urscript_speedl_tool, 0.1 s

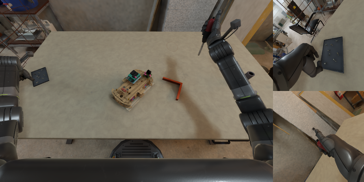R 338 287 601, -57 0 82, 82 0 57, 0, tips 66 96 79, 21 43 85, 5 39 80, -11 39 78, -30 56 81. L -684 550 427, 0 100 0, 91 0 -40, 5, tips 18 -33 106, 18 -61 108, 6 -44 74, -10 -40 66, -21 -39 59. Base. Head 0 55. Camera 589, 0 85 53, 100 0 0

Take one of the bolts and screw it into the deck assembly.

speedl(in_tool([0.000, 0.000, 0.000, 0.00, 0.00, 0.00]), a=5) # right
rq_move(255) # right
set_thumb([0.000, 0.000, 0.000]) # right
set_index([0.000, 0.000, 0.000]) # right
set_middle([0.000, 0.000, 0.000]) # right
set_ring([0.000, 0.000, 0.000]) # right
set_little([0.000, 0.000, 0.000]) # right
speedl(in_tool([-0.003, 0.013, 0.012, 0.02, 0.00, -0.04]), a=5) # left
rq_move(241) # left
set_thumb([0.000, 0.000, 0.000]) # left
set_index([0.000, 0.000, 0.000]) # left
set_middle([0.000, 0.000, 0.000]) # left
set_ring([0.000, 0.000, 0.000]) # left
set_little([0.000, 0.000, 0.000]) # left
set_base([0.000, 0.000, 0.00])
set_head([0.00, 0.00])
